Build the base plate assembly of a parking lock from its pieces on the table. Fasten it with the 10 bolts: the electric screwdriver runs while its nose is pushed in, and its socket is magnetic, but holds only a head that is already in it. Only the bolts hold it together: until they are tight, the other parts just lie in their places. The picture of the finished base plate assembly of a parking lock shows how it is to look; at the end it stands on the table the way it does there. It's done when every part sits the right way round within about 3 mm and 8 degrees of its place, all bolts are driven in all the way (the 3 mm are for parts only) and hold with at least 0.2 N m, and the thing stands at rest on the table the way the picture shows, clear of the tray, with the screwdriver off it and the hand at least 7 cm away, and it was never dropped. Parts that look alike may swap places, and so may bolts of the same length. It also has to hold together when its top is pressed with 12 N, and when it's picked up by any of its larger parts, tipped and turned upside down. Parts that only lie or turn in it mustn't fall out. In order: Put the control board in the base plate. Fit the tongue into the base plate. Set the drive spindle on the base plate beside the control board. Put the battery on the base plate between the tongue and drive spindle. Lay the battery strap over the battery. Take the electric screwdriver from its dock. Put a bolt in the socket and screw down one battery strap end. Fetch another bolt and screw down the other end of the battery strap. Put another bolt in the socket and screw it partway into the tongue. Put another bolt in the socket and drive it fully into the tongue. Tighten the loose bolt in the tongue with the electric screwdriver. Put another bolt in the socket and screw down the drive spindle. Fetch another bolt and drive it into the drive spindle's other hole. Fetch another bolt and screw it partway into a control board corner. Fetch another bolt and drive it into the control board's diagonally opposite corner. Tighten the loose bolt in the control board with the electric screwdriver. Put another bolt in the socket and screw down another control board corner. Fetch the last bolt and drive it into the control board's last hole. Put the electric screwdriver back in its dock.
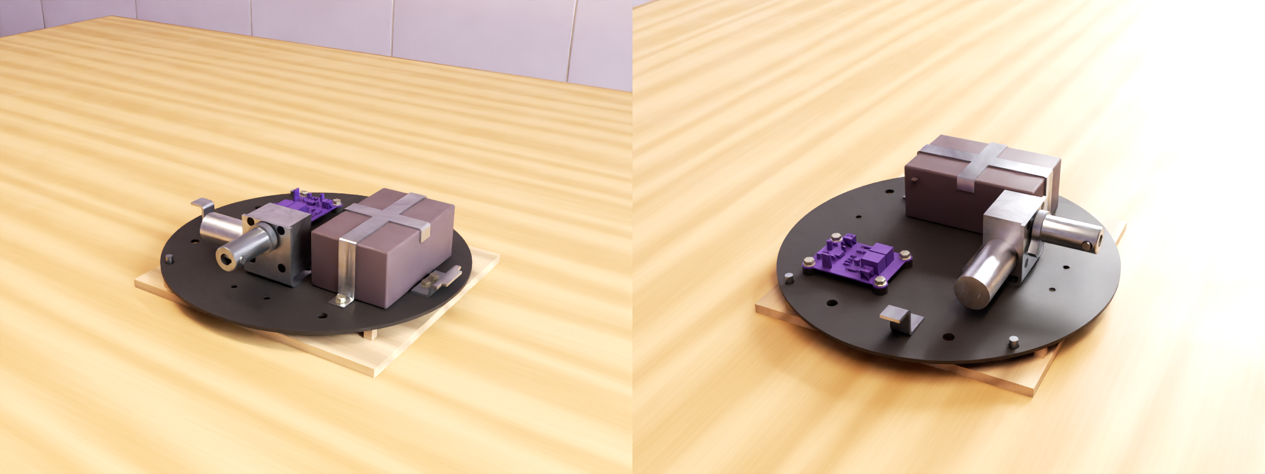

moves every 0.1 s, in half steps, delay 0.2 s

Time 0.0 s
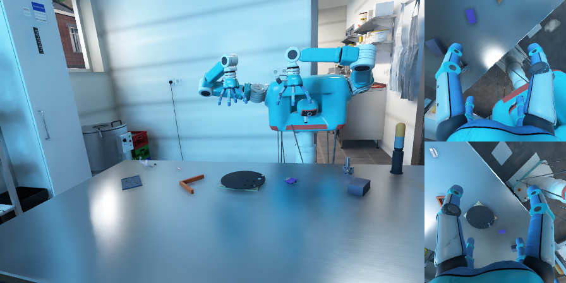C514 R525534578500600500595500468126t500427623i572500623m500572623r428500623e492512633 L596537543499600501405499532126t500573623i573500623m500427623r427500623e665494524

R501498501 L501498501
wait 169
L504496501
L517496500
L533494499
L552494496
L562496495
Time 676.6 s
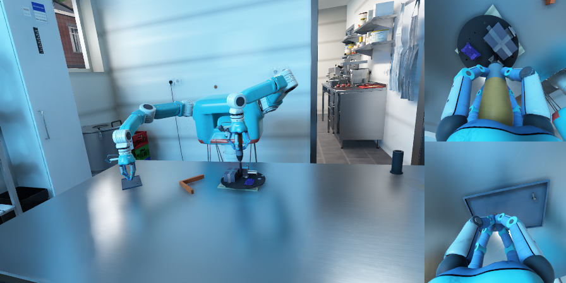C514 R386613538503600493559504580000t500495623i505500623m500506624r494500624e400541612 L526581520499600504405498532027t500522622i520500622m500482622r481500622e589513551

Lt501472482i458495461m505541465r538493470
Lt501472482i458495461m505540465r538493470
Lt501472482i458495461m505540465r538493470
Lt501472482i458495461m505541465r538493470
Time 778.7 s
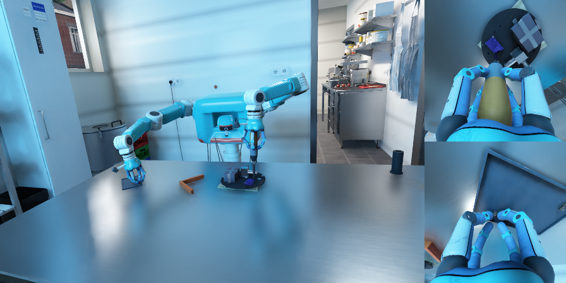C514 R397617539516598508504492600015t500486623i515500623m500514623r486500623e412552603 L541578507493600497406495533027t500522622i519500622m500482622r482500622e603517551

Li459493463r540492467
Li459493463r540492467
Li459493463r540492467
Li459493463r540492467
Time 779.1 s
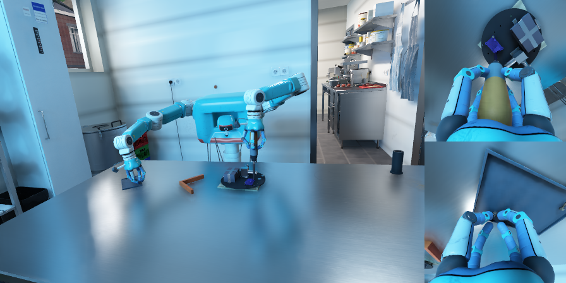C514 R397617539516598508504492600015t500486623i515500623m500514623r486500623e412552603 L541578507493600497406495533027t500522622i519500622m500482622r482500622e603517551

L499496504i459493463r540492467
Li459493463r540492467
L500496503i459493463r540492467
L499498501i459493463r540492467
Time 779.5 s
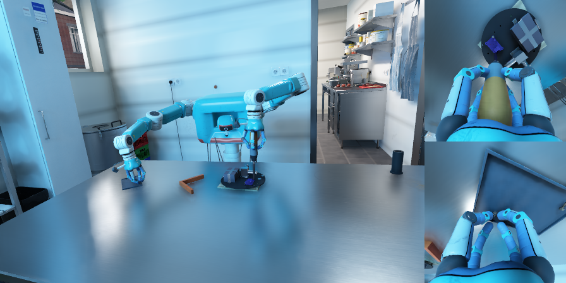C514 R397617539516598508504492600015t500486623i515500623m500514623r486500623e412552603 L541578508493600497406495533027t500522622i519500622m500482622r482500622e603517551

Rm500503502 L499500501i459493463r540492467
Li459493463r540492467
Li459493463r540492467
Li459493463r540492467
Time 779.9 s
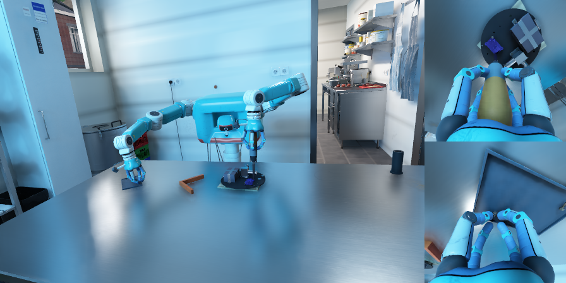C514 R397617539516598508504492600015t500486623i515500623m500514623r486500623e412552603 L540579507493600497406495533027t500522622i519500622m500482622r482500622e602517551

Li459493463r540492467
Li459493463r540492467
Li459493463r540492467
Li459493463r540492467
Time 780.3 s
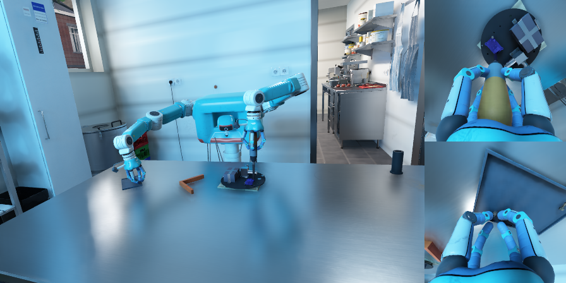C514 R397617539516598508504492600015t500486623i515500623m500514623r486500623e412552603 L540579507493600497406495533027t500522622i519500622m500482622r482500622e602517551

Li459493463r540492467
Li459493463r540492467
Li459493463r540492467
Li459493463r540492467
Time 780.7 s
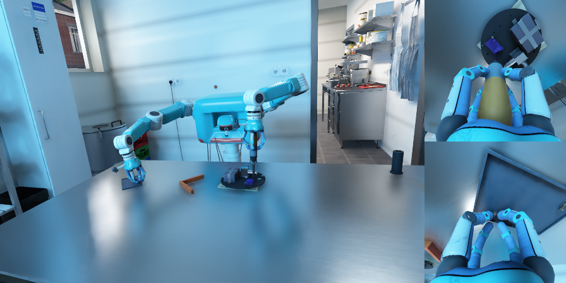C514 R397617539516598508504492600015t500486623i515500623m500514623r486500623e412552603 L540579507493600497406495533027t500522622i519500622m500482622r482500622e602517551

Li459493463r540492467
Rm500504501 Li459493463r540492467
Li459493463r540492467
Rm500504502 Li459493463r540492467
Rm500504502 Li459493463r540492467
L501494501i459493463r540492467
L501492501i459493463r540492467
L501490501i459493463r540492467
Li459493463r540492467
L500494503i459493463r540492467
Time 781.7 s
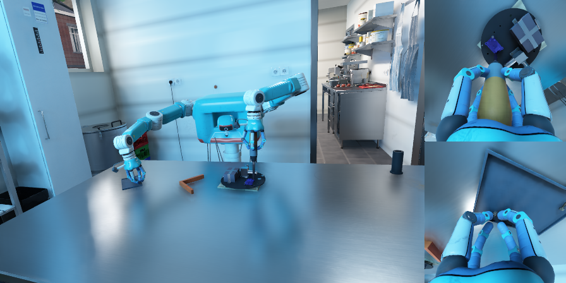C514 R397617539516598508504492600016t500486623i515500623m500515623r486500623e412552603 L541578507493600497406495533027t500522622i519500622m500482622r482500622e603517551

L500496503i459493463r540492467
L500498503i459493463r540492467
Li459493463r540492467
L500500500i459493463r540492467
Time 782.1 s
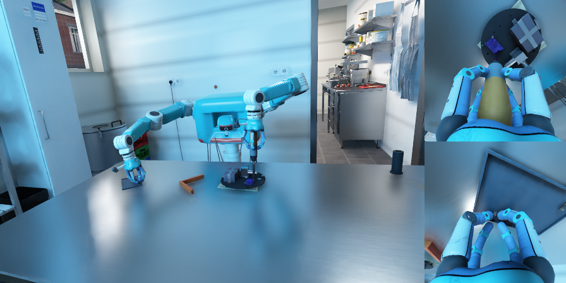C514 R397617539516598508504492600016t500486623i515500623m500515623r486500623e412552603 L540578508493600497406495533027t500522622i519500622m500482622r482500622e603517551

Li459493463r540492467
L500496503i459493463r540492467
Li459493463r540492467
Li459493463r540492467
